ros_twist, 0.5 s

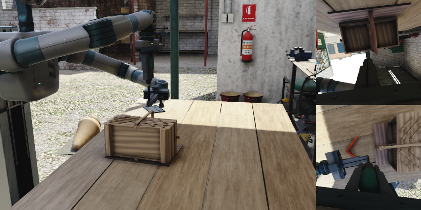R 575 125 1065, 0 1 -100, -34 -94 0, 32. L 576 134 934, 0 -100 -8, 100 0 0, 2. Base. Camera 962 -1292 1329, -23 94 -26, 97 23 -2

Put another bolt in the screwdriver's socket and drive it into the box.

right_twist: {linear: {x: 0.001, y: 0.001, z: 0.009}, angular: {x: 0.00, y: 0.00, z: 0.00}}
right_gripper: {position: 0.023}
left_twist: {linear: {x: 0.000, y: 0.000, z: 0.000}, angular: {x: 0.00, y: 0.00, z: 0.00}}
left_gripper: {position: 0.000}
cmd_vel: {linear: {x: 0.000, y: 0.000}, angular: {z: 0.000}}
